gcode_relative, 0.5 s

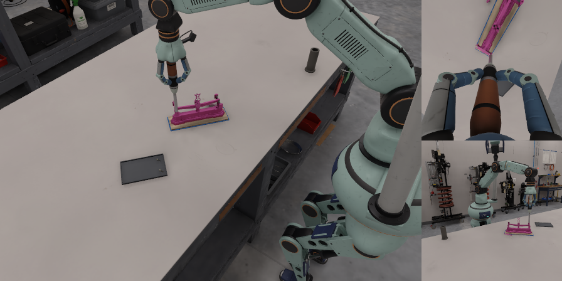R 599 172 226, 2 -1 -100, -78 62 -2, 23, tips 0 -24 144, 14 8 142, -16 8 143. Base. Camera -11 782 836, 41 -55 -73, -80 -60 -1

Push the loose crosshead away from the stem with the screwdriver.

G91 G1 X0.0 Y0.0 Z0.0 A0.0 B0.0 C0.0 S8.2
M100 (thumb) 0.0 0.0 -0.9
M100 (middle) 0.2 0.1 -1.0
